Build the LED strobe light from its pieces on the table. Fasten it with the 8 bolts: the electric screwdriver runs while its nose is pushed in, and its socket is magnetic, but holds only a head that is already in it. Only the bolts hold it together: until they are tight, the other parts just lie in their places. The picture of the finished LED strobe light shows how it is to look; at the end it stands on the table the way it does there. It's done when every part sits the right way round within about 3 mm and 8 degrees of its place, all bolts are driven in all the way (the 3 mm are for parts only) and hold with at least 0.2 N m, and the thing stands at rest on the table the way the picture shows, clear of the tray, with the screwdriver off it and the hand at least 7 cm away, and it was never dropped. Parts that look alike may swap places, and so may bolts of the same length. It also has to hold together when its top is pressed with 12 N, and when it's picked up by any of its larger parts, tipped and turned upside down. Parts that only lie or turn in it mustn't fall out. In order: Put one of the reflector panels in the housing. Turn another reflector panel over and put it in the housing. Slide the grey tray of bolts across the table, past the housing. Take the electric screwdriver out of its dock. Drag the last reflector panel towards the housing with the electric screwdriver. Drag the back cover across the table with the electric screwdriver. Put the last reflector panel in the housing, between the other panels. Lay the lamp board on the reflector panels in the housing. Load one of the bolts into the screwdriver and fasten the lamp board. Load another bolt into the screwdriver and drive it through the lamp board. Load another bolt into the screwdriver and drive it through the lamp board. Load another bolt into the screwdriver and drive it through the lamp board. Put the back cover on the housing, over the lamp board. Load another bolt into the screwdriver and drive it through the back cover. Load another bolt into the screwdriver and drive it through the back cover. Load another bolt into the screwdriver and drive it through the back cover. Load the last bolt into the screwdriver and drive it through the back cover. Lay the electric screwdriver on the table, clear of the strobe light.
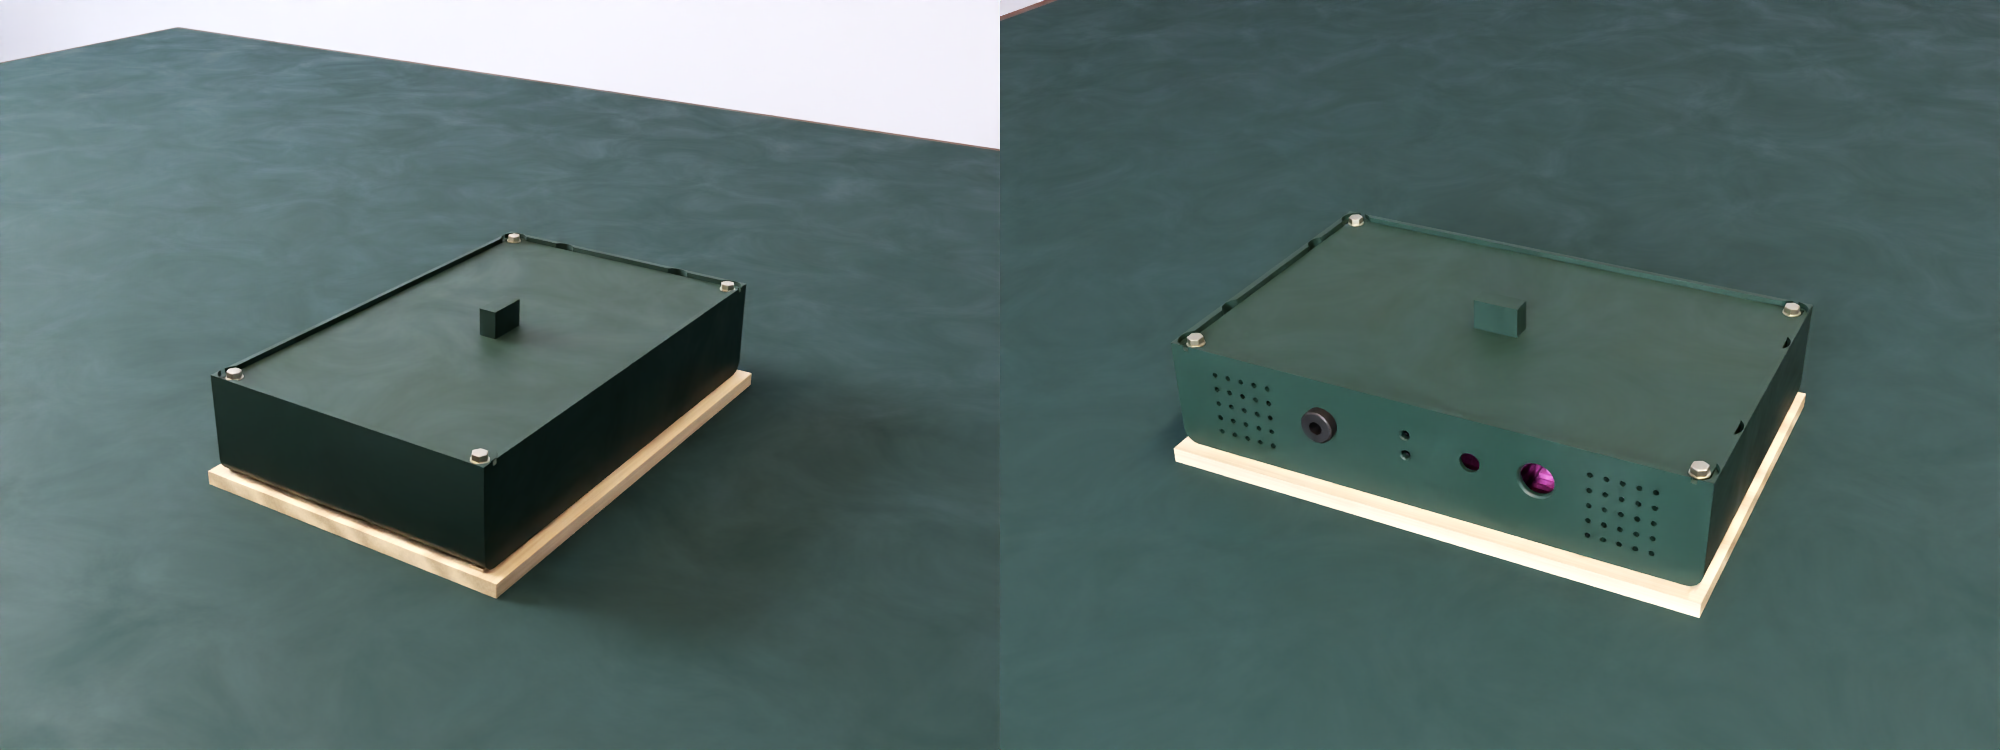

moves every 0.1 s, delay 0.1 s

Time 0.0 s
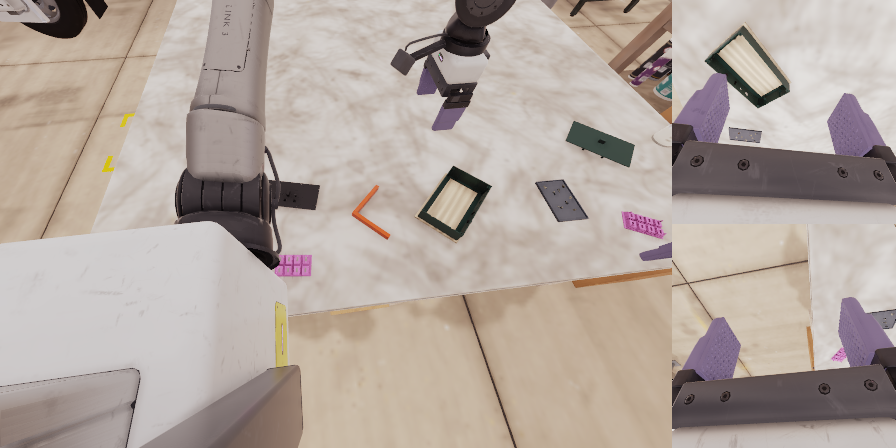C566 R603570257500600499487501599094e568548186 L549579349500600499487501599094e471529373

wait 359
B500500501
B500500506
B500499514
B500498523
B500498531
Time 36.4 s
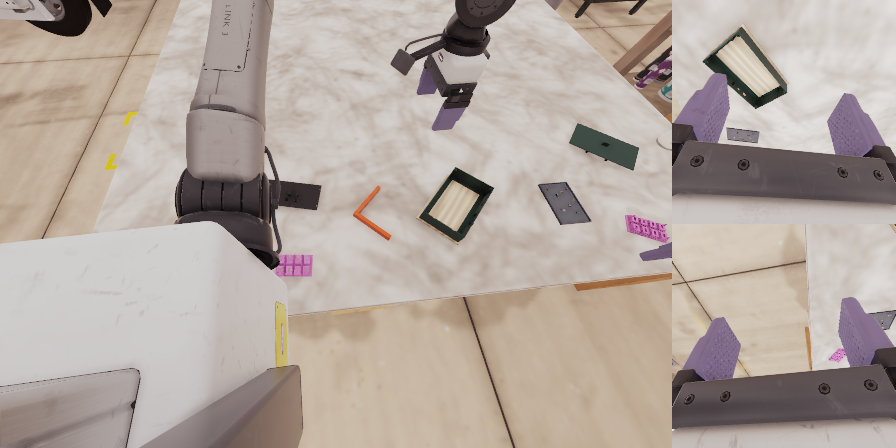C566 R603570257500600499487501599094e568548186 L549579349500600499487501599094e471529373

B500498538
B500497545
B500497553
B499496559
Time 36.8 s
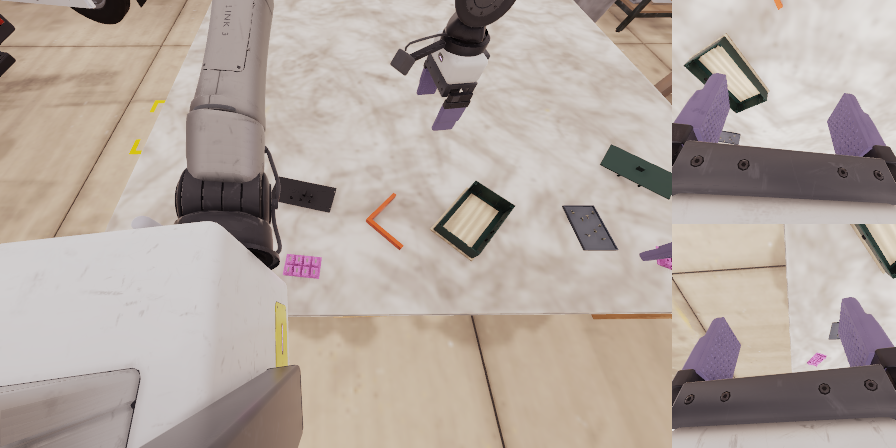C566 R603570257500600499487501599094e569548189 L549579349500600499487501599094e468529373

B499496565
B499496570
B499495574
B498495577
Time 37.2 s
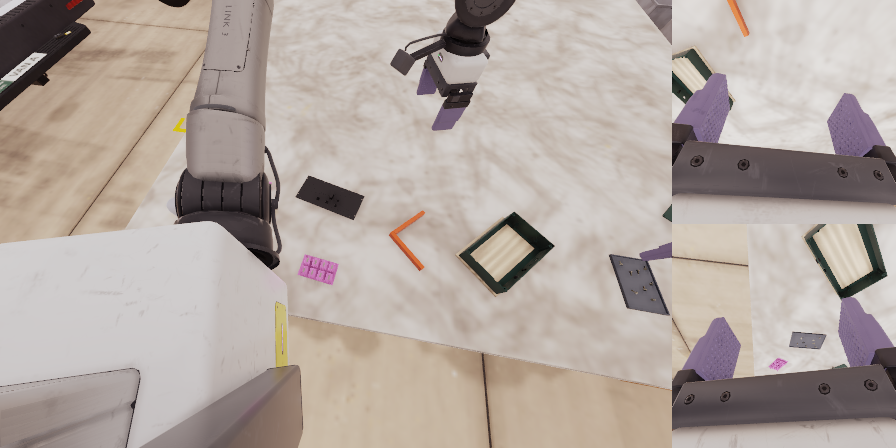C566 R603570257499600499487501599094e568548187 L549579349500600499487501599094e471529373

B498495581
B498495583
B497495584
B497495584
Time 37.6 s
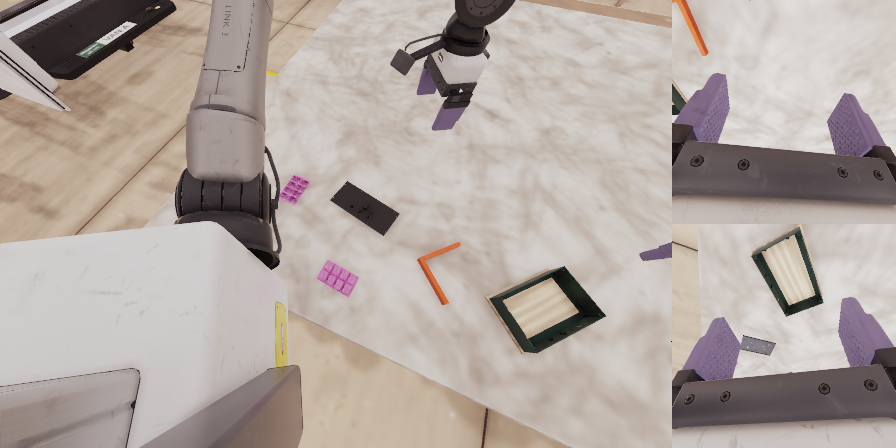C566 R603570257499600499487501599094e568548187 L549579349500600499487501599094e471529373

B497495583
B496496581
B496496579
B496496577
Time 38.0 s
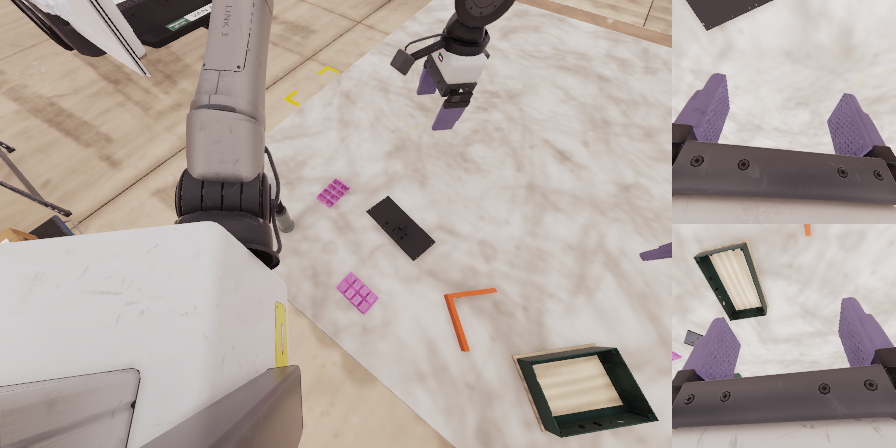C566 R603570257499600499487501599094e568548187 L549579349500600499487501599094e471529373

B496497573
B496497568
B497498562
B497498557
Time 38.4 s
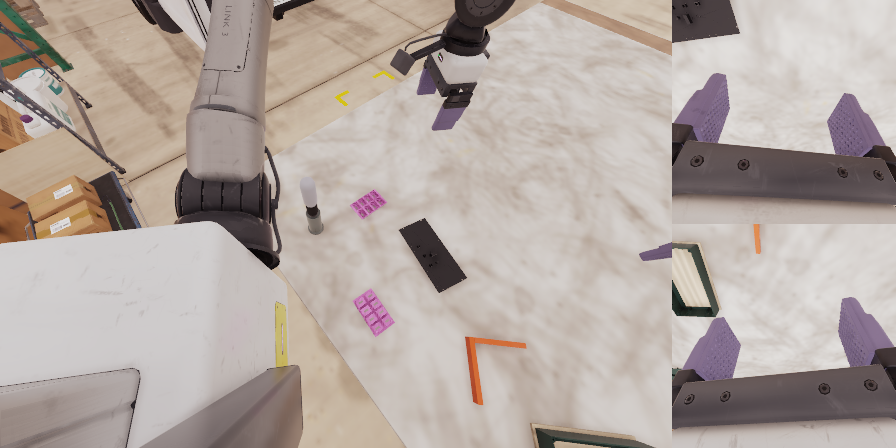C565 R603570257499600499487501599094e568548186 L549579349500600499487501599094e471529373

B498499550
B498499543
B498499535
B498499528
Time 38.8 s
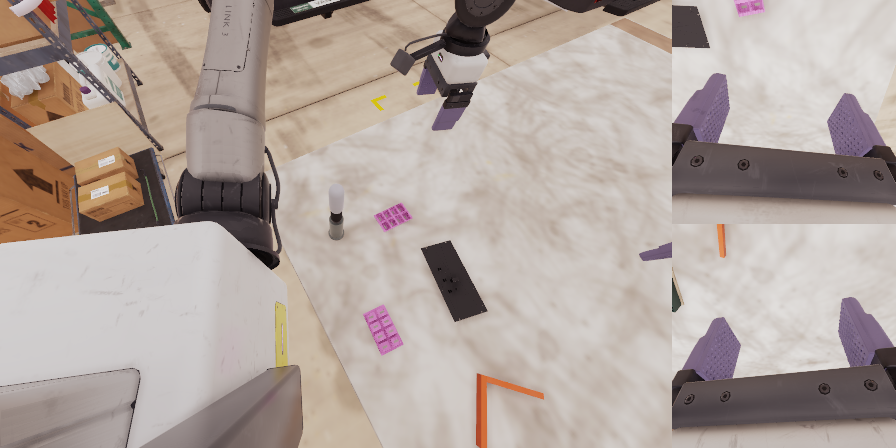C565 R602570257499600499487501599094e568548186 L549579349500600499487501599094e471529373

B499500520
B499500511
hold
hold
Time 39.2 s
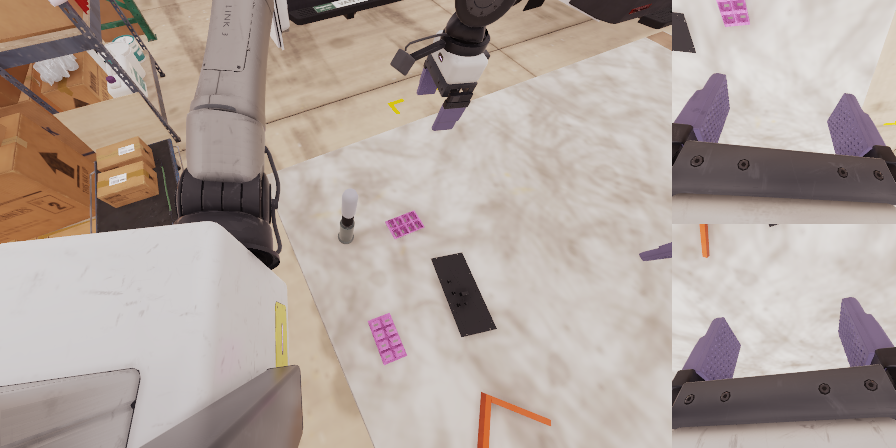C565 R602570257500600499487501599094e568548186 L549579349500600499487501599094e471529373

hold
hold
hold
hold
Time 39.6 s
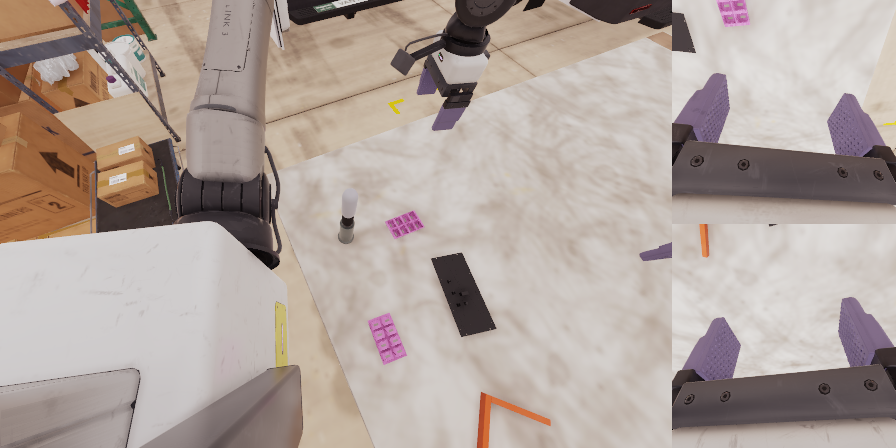C566 R603570257500600499487501599094e568548186 L549579349500600499487501599094e471529373

hold
hold
hold
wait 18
R496503499
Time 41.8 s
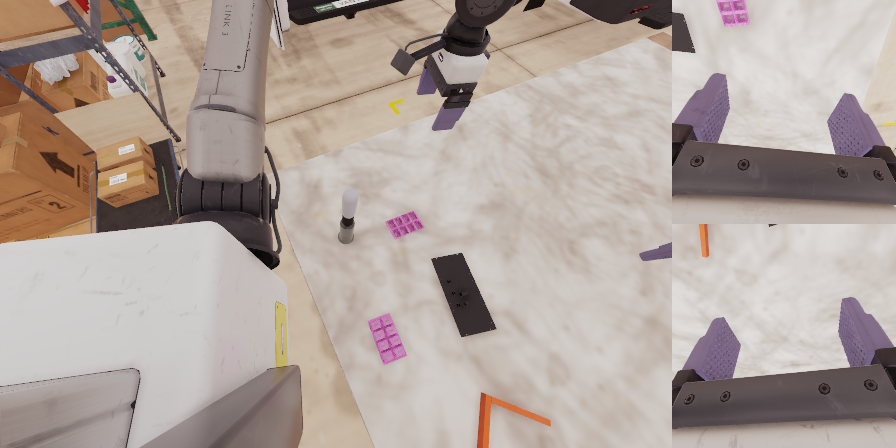C566 R603570257500600499487501599094e568548186 L549579349500600499487501599094e471529373

R491508499500499500500e501499491
R484516498e501496484
R476523497500498500500e501496480
R470529495500498500500
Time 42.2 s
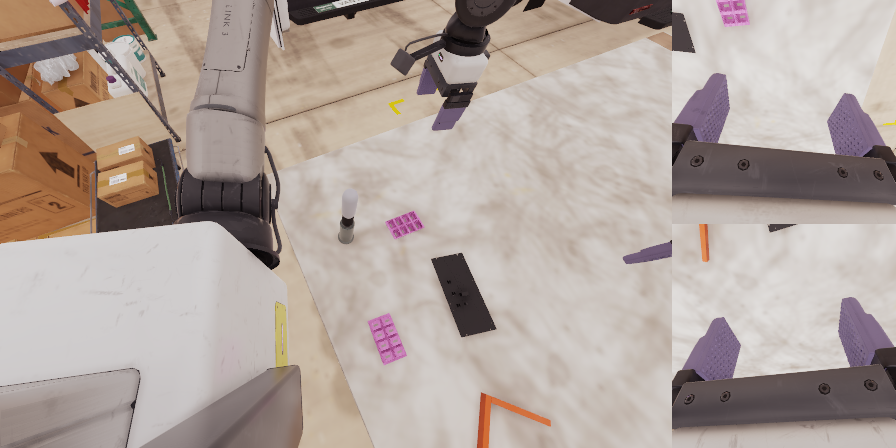C566 R599574256500600499487501599094e568548183 L549579349500600499487501599094e471529373

R467532495500497501500
R467533495500497501500
R468533495500497500500
R467532494500497500500
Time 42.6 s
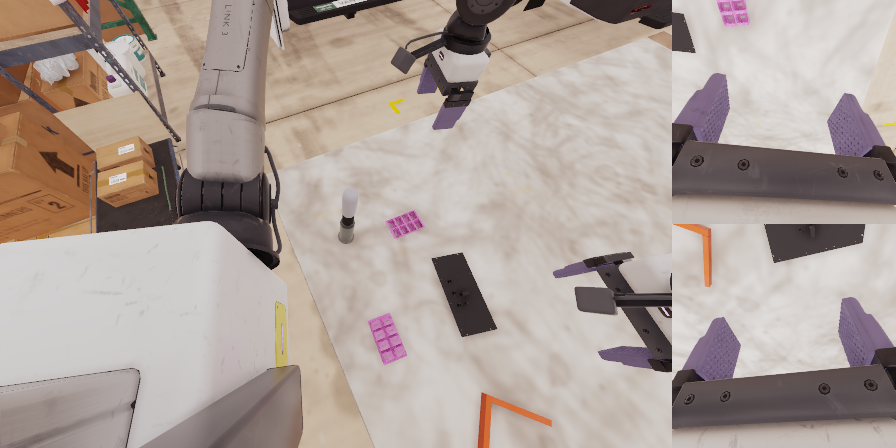C566 R585587254500600499483501599094e570552174 L549578349500600499487501599094e471529373

R467532494
R467532495500498501500
R466532496500497501500e501514495
R465532496500497500500
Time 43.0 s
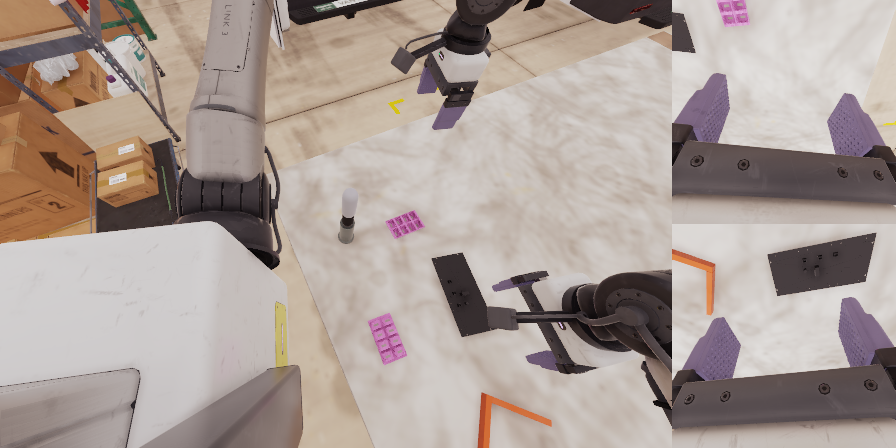C566 R569602252500600499479501598094e571560169 L549578349500600499487501599094e471529373

R466532495500497500500
R467531495500497501500
R467531495500497501500
R467531496
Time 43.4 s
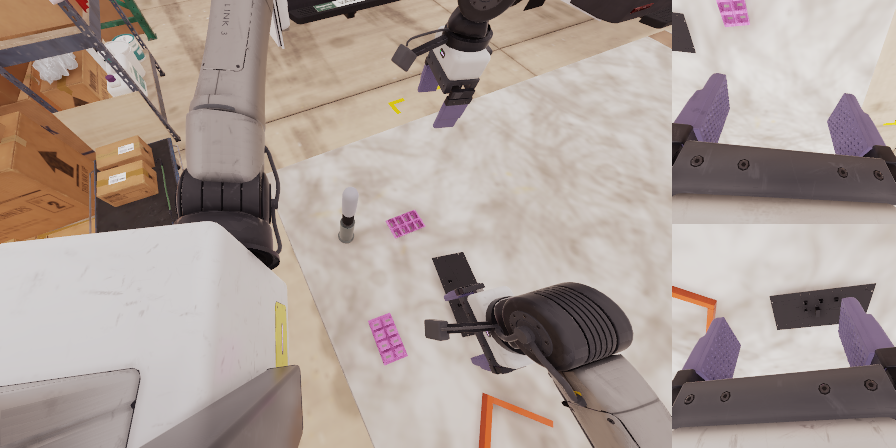C566 R556614250499600499475501597094e571565169 L549577349500600499487501599094e471528373

R467532496500498500500
R468531496500497500500
R470529496500497500500
R475525496500498500500
